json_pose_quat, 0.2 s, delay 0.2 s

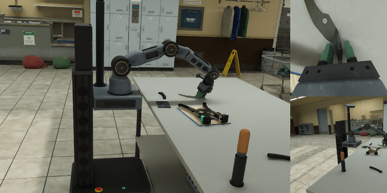R 616 66 24, -21 34 -92, 85 52 0, 34. Base. Camera -130 -1702 567, 19 94 -29, 98 -18 5
{"arm": {"position": [0.616, 0.066, 0.024], "rotation": [0.179, -0.479, -0.853, -0.101], "gripper": 0.034}, "base": [0.000, 0.000, 0.000]}

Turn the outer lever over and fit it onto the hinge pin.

{"arm": {"position": [0.617, 0.066, 0.024], "rotation": [0.180, -0.479, -0.853, -0.100], "gripper": 0.028}}
